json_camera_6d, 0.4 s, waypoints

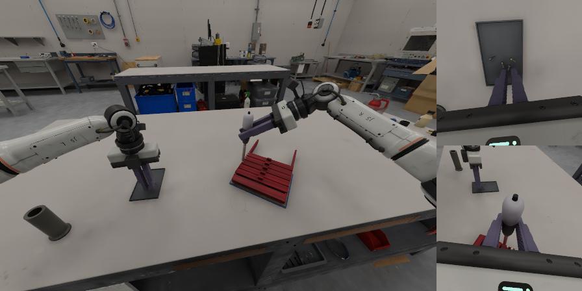R 90 -44 526, -81 36 46, 21 -56 80, 29. L -248 144 521, 1 83 56, 98 -13 18, 11. Base. Camera 445, 0 -82 -57
{"right": {"position": [0.090, -0.044, 0.526], "rotation": [-0.547, -0.746, -0.381, 0.206, -0.561, 0.802], "gripper": 0.029}, "left": {"position": [-0.248, 0.144, 0.521], "rotation": [-0.220, -0.545, 0.809, 0.975, -0.133, 0.175], "gripper": 0.011}, "base": [0.000, 0.000, 0.000]}

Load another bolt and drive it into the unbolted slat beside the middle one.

{"right": {"position": [0.090, -0.041, 0.527], "rotation": [-0.546, -0.746, -0.382, 0.206, -0.561, 0.802], "gripper": 0.020}, "left": {"position": [-0.247, 0.150, 0.525], "rotation": [-0.232, -0.545, 0.806, 0.973, -0.131, 0.191], "gripper": 0.011}, "base": [0.000, 0.000, 0.000]}
